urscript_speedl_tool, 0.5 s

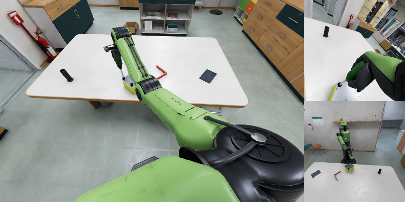R -208 441 590, 1 100 -2, -57 2 82, 28, tips 15 23 124, 24 67 125, 6 67 125, -10 43 56. Base. Head -22 56. Camera 1434, 0 83 56, 100 0 0

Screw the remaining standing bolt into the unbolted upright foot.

speedl(in_tool([0.003, -0.004, -0.058, -0.01, 0.01, 0.00]), a=5)
rq_move(221)
set_thumb([0.000, 0.000, 0.000])
set_index([0.000, 0.000, 0.000])
set_middle([0.000, 0.000, 0.000])
set_ring([0.000, 0.000, 0.000])
set_base([0.000, 0.000, 0.000])
set_head([0.00, 0.00])
